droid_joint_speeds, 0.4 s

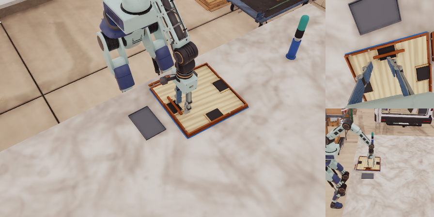R joints 26 46 21 99 -24 39 -79, 533 -92 53, 0 1 -100, -100 6 0, 52. Torso joints 344. Base. Camera 1214 -636 1099, -53 34 -78, 56 83 -1

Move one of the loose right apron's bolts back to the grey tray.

[-0.01, 0.00, -0.01, 0.00, -0.01, 0.00, 0.00, 0.64, 0.000, 0.000, 0.000, 0.000]
